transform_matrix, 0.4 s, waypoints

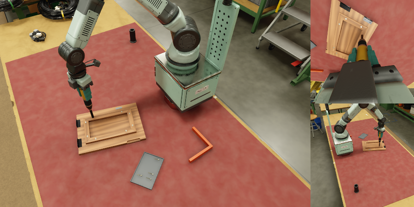R 468 -99 954, 1 0 -100, 36 -93 1, 32. Camera 552 655 1690, -33 -57 -76, -86 51 -1
matrix: 0.933 0.360 0.014 0.468 0.360 -0.933 -0.003 -0.099 0.012 0.008 -1.000 0.954; gripper: 0.032

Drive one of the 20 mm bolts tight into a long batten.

matrix: 0.934 0.358 0.013 0.467 0.358 -0.934 -0.001 -0.099 0.012 0.005 -1.000 0.950; gripper: 0.000
